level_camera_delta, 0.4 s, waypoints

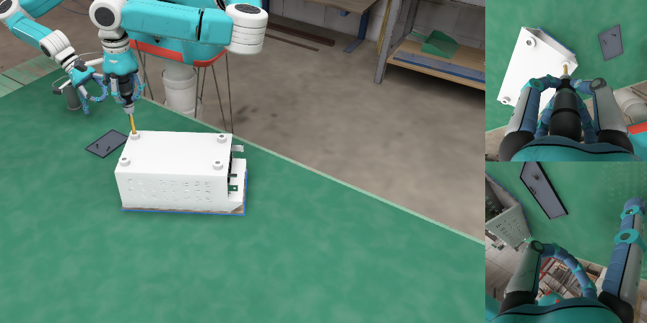R -434 766 1166, 62 71 -34, 35 14 93, 0, tips 0 -6 111, 93 0 111, 0 5 110, -93 0 111. L -282 588 915, 0 100 0, -97 0 24, 22, tips 0 17 122, 18 0 122, 0 -18 122, -17 0 122. Base. Camera 848, 0 66 75, 100 0 0

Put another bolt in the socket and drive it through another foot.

R500500500500500500501t500500500i500500501m500500500r500500500 L501505500500500499486t502474483i463505472m509532478r529505480 B500500500
